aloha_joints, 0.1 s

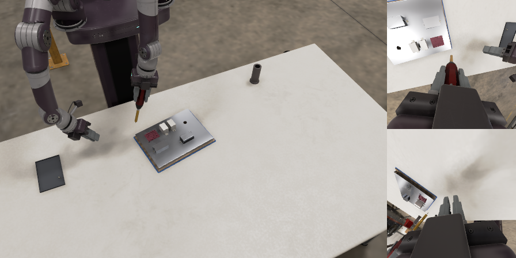R joints 29 54 50 63 51 38 -41, 403 -252 74, 6 52 -85, -56 -69 -46, 11. L joints -26 46 6 110 53 17 -38, 403 -38 217, 0 -26 -96, -24 -94 25, 30. Torso joints 834. Base. Camera 1300 -242 1193, -55 27 -79, 42 91 2
[-0.453, 0.797, 0.103, 1.923, 0.919, 0.305, -0.657, 0.32, 0.500, 0.938, 0.867, 1.099, 0.898, 0.671, -0.720, 0.11, 0.834, 0.000, 0.000, 0.000]

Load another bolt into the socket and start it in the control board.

[-0.458, 0.818, 0.070, 1.916, 0.828, 0.307, -0.581, 0.00, 0.510, 0.936, 0.870, 1.072, 0.879, 0.659, -0.794, 0.11, 0.834, 0.000, 0.000, 0.000]
